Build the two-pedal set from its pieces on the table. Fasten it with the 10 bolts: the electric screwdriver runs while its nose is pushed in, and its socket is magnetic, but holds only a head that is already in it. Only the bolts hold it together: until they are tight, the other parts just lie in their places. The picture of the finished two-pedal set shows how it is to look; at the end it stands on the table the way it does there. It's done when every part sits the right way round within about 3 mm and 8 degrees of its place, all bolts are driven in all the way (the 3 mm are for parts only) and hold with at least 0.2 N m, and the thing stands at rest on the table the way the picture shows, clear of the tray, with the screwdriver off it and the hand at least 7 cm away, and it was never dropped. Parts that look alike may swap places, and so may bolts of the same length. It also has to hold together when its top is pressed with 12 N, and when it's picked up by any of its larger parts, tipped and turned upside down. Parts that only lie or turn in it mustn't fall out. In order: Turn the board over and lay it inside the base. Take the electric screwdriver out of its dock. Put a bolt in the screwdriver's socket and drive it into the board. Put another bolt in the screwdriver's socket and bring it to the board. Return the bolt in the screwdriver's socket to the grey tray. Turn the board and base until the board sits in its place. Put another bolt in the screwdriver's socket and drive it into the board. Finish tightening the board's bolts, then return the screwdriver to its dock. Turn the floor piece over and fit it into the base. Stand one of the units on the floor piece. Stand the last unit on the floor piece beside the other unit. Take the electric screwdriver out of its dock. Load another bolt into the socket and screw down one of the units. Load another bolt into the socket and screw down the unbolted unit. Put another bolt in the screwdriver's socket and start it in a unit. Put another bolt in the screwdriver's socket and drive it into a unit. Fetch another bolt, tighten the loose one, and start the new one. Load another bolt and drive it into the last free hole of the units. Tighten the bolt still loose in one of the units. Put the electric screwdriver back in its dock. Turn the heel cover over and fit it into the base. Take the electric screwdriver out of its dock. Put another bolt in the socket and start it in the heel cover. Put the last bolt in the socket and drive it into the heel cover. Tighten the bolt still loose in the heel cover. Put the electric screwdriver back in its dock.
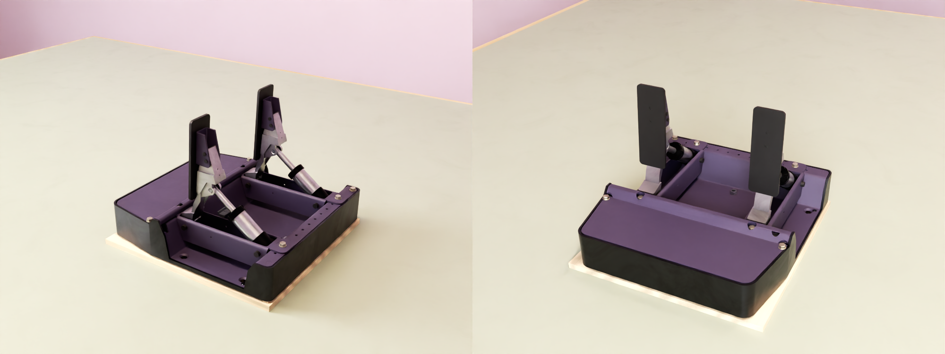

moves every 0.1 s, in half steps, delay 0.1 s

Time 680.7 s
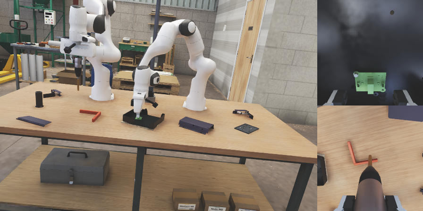C517 R391554573500600500403500524037e389469688 L478626587500600500492500400059e529493651

L500516500
L500510500
L500508500
L500506500
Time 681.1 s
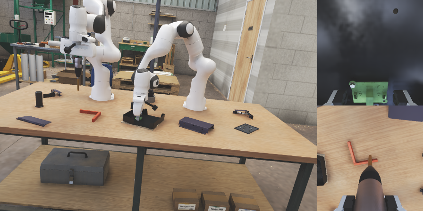C517 R391554573500600500403500524037e389469688 L479630587500600500492500400059e527496651

hold
hold
L500500500
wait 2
L498500501500500500497
hold
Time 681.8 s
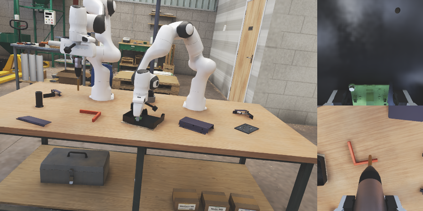C517 R391554573500600500403500524037e389469688 L479630587500600500492500400059e526496650

L500500500500500500497
L500500500500500500497
L500500500
L500500500500500500497
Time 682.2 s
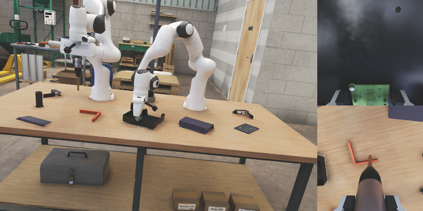C517 R391554573500600500403500524037e389469688 L478630587500600500492500400053e526496650

hold
L500500500500500500497
hold
L500500500500500500497
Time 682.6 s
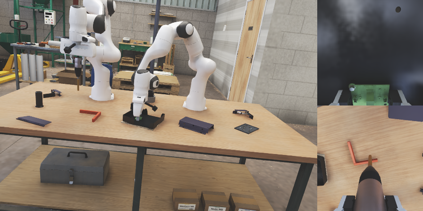C517 R391554573500600500403500524037e389469688 L478630587500600500492500400047e526496650

hold
L500500500500500500497
hold
hold
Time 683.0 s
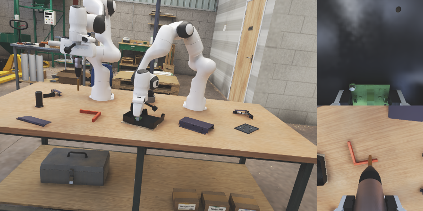C517 R391554573500600500403500524037e389469688 L478631587500600500492500400044e526496650

L500500500500500500497
hold
hold
hold
hold
hold
L500500500500500500497
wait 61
L500500500500500500490
L500500500500500500490
L500500500498500501490
hold
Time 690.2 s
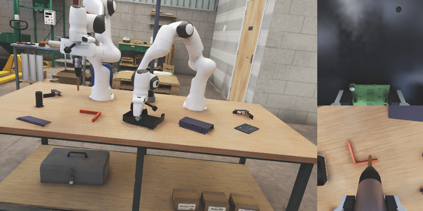C517 R391554573500600500403500524037e389469688 L478631587500600500492500400044e526496650

L500500500499500503500
L500500500499502503500
L498502501499504503500
L498502501498506501500
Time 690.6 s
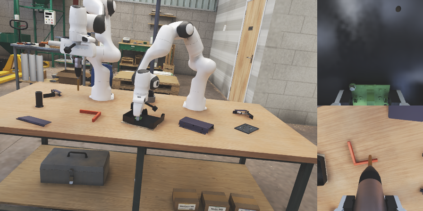C517 R391554573500600500403500524037e389469688 L478630587499600499492499400044e527496650

L498502501498510501500
L498502501499512503500
L498502501501512502500
L498502501500512500500
